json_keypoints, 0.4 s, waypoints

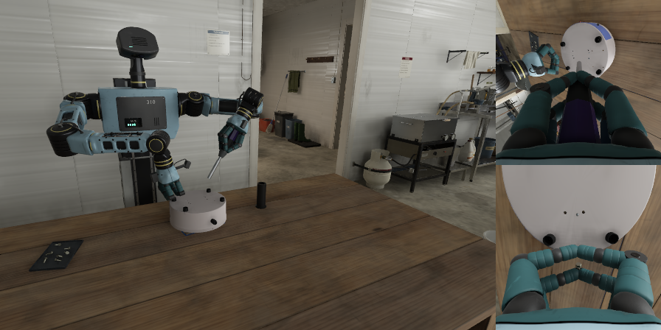R 469 41 880, -4 18 -98, 99 16 -1, 0, tips 19 -6 107, 19 5 106, -19 6 107, -19 -5 107. L 432 255 1043, 11 -56 -82, -1 82 -57, 0, tips 21 4 130, 19 -8 132, -19 -6 131, -19 8 132. Base. Camera 1442 -149 1320, -85 42 -30, 44 90 2
{"right": {"points": [474.0, 19.9, 997.8, 459.2, 39.5, 880.0, 478.9, 42.7, 879.7], "thumb": [18.6, -5.8, 106.9], "index": [18.6, 4.6, 105.7], "middle": [-18.6, 5.7, 106.6], "ring": [-18.6, -5.5, 106.8]}, "left": {"points": [419.2, 322.5, 1141.6, 432.0, 263.1, 1037.6, 432.1, 246.7, 1049.0], "thumb": [20.9, 3.6, 130.2], "index": [18.6, -7.6, 131.6], "middle": [-18.6, -5.6, 130.9], "ring": [-18.6, 8.1, 131.5]}, "base": [0.0, 0.0, 0.000]}

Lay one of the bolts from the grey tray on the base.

{"right": {"points": [465.1, 47.0, 977.6, 450.9, 67.9, 859.9, 470.6, 71.4, 859.8], "thumb": [18.6, -0.4, 103.0], "index": [18.6, -3.2, 99.5], "middle": [-18.6, -3.0, 99.7], "ring": [-18.6, 3.3, 99.7]}, "left": {"points": [419.3, 322.1, 1141.6, 432.1, 262.7, 1037.7, 432.2, 246.2, 1049.0], "thumb": [18.7, -17.5, 117.1], "index": [18.6, 27.0, 106.8], "middle": [-18.6, 26.3, 107.5], "ring": [-18.6, -26.4, 107.9]}, "base": [0.0, -0.3, 0.000]}
